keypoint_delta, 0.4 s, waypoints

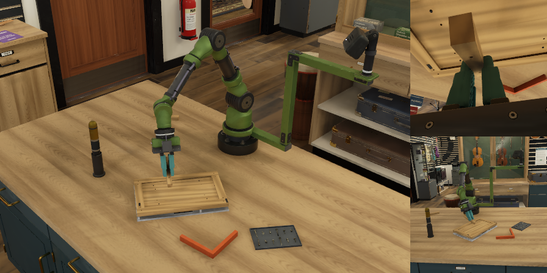R -125 943 1385, 8 91 -40, 98 0 20, 15. Camera 1051, 0 50 87, 100 0 0

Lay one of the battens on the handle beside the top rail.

R481544541526452434498452428
